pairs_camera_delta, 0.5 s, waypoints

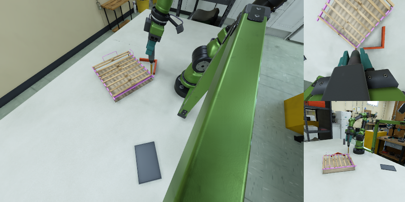R -13 -248 484, -30 44 84, 4 -88 48, 34. Camera 528, 0 -47 -88

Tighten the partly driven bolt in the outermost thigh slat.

position x=+0 y=+4 z=+7 rotation rx=+0.0 ry=-0.1 rz=+0.1 grip=-34
